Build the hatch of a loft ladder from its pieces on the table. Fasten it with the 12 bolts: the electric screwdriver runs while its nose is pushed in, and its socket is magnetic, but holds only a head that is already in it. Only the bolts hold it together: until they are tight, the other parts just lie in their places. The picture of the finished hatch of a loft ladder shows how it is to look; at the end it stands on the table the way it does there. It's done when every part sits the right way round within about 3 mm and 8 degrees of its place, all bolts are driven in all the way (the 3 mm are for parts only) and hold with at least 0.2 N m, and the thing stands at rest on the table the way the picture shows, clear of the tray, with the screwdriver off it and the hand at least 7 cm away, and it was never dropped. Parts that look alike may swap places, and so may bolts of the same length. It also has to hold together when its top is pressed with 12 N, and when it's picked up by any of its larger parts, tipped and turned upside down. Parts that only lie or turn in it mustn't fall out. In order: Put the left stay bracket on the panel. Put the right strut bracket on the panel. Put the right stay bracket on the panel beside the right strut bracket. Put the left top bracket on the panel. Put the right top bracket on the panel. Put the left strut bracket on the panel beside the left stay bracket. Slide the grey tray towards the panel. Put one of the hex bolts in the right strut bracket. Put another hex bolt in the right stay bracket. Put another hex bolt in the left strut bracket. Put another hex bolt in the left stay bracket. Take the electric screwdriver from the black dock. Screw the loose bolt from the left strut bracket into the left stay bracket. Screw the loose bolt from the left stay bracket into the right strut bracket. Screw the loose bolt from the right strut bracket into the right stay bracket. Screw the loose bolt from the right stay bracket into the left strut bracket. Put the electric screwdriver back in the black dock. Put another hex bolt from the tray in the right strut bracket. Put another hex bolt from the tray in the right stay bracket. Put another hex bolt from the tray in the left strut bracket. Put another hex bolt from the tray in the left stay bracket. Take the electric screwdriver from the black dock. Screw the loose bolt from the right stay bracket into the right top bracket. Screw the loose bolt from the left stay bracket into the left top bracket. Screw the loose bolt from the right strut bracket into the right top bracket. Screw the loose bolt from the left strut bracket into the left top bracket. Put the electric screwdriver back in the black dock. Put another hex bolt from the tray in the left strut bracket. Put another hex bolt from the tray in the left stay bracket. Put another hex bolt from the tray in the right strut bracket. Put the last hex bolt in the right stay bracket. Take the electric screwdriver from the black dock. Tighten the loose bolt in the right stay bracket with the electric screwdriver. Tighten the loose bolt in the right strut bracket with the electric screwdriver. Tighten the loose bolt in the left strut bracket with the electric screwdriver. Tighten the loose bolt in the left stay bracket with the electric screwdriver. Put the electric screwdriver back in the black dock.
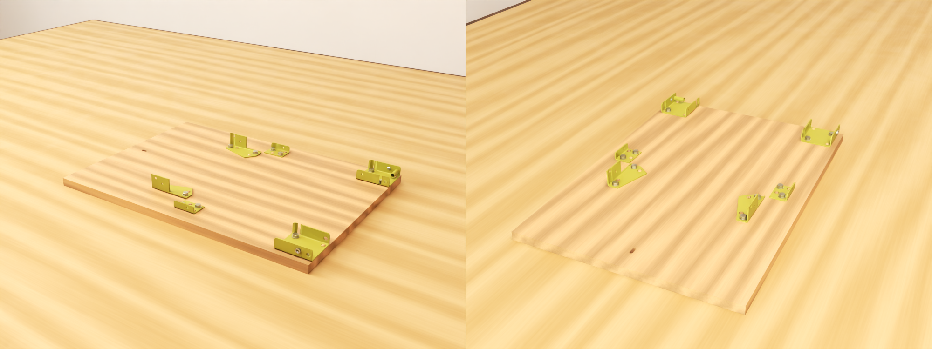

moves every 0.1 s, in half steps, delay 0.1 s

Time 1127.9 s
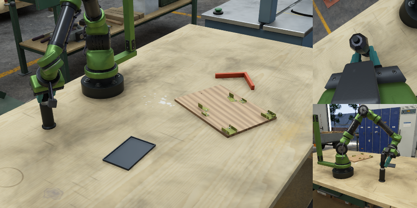C529 R402658552469578554586500550028e440566580

R497500503501500501500
hold
R500502500
hold
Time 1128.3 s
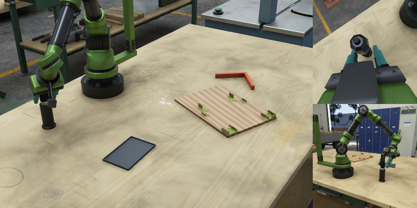C529 R402658553468577555587500550050e440566580

R503500497
R503500494
R508498486
R516498474
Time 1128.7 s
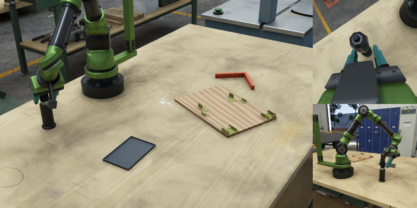C529 R402658552468577555587500550050e440566579

R523494461
R525490452
R528482450497500497500
R528472452493500496500
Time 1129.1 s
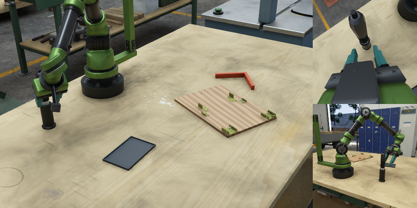C529 R407656543468577555586500550050e442569575

R522454465486500492500
R512438481478500488500
R504436493477500487500
R501442499478500488500
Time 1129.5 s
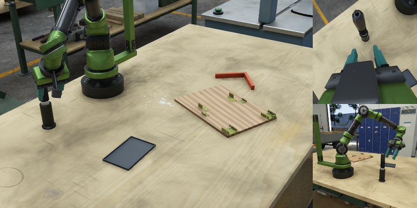C529 R411645536474586544587500550050e442566579

R500462500486500492500
R499482501493500496500
hold
hold
